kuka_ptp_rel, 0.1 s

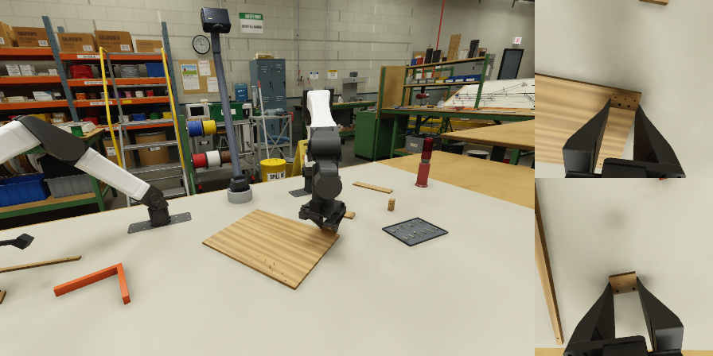R joints -59 41 73 66 90 18, 276 -636 773, -1 0 -100, 98 22 0, 38. L joints 28 28 91 61 90 -32, 383 155 791, 1 -1 -100, 86 51 1, 40. Camera 891 -222 1161, -88 34 -33, 38 93 -5

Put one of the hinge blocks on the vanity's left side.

R: GRIP(28.4)
L: PTP_REL {A1 0.00, A2 0.04, A3 0.16, A4 -0.24, A5 -0.15, A6 -0.03}
L: GRIP(35.5)
